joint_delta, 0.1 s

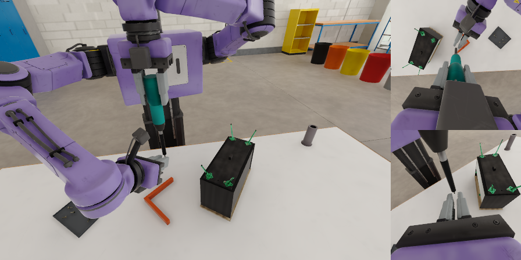R joints 98 33 62 77 14 -105 100, 449 -85 987, -66 56 -51, 64 76 0, 12. L joints 114 6 94 81 -25 -123 96, 431 -71 1168, 1 0 -100, -42 -91 0, 36. Torso joints 775. Base. Camera 824 -102 1334, -79 25 -56, 33 94 -4

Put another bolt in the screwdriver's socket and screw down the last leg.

R521506495527465450458500 L505537498521509492490464 B500500500
